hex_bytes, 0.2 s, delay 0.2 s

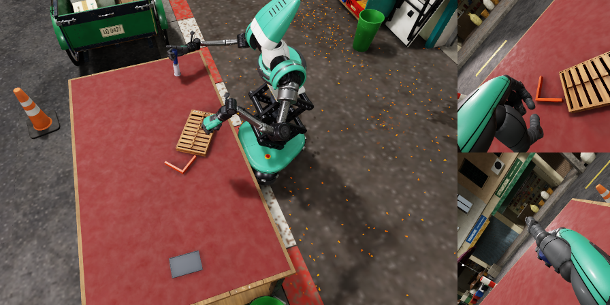R -387 1389 1707, -21 -4 -98, -98 -3 21, 0, tips 65 95 80, 22 57 86, 5 53 86, -12 51 82, -30 59 84. L -112 1317 1037, 0 100 0, 100 0 4, 2, tips 18 -35 106, 19 -59 108, 7 -43 74, -10 -40 66, -21 -39 59. Base. Camera 1579, -1 83 56, 100 2 0

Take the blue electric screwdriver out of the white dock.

84380B800800800800FFF8008008007FD7F27F68008067F0800800800800800800800800800800800800FC2800800800800800800800800800800800800800800800800800800
